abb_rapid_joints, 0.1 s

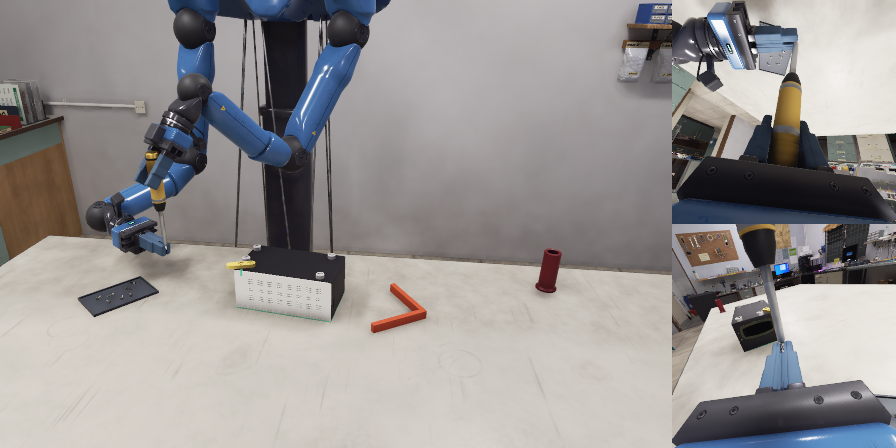R joints 24 5 78 83 -88 83, 520 -168 100, 43 90 -13, 90 -43 0, 3. L joints -42 28 105 -4 -94 5, 541 -171 271, 51 -36 -78, 58 82 0, 34. Torso joints 657. Base. Camera 1505 341 609, -91 -10 -39, -11 99 1
T_ROB_R: MoveAbsJ [23.8,4.8,78.3,83.3,-88.2,83.4], vmax, fine, tool0;
T_ROB_R: g_MoveTo 2.8;
T_ROB_L: MoveAbsJ [-41.6,27.9,104.8,-4.3,-93.9,4.6], vmax, fine, tool0;
T_ROB_L: g_MoveTo 34.2;
Set_torso [657.1];
Set_base [0.0,0.0,0.0];

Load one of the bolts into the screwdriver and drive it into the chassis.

T_ROB_R: MoveAbsJ [23.9,6.0,73.0,89.2,-88.8,78.6], vmax, fine, tool0;
T_ROB_R: g_MoveTo 5.9;
T_ROB_L: MoveAbsJ [-41.5,27.8,104.7,-4.2,-93.7,4.6], vmax, fine, tool0;
T_ROB_L: g_MoveTo 24.3;
Set_base [0.0,0.1,0.0];
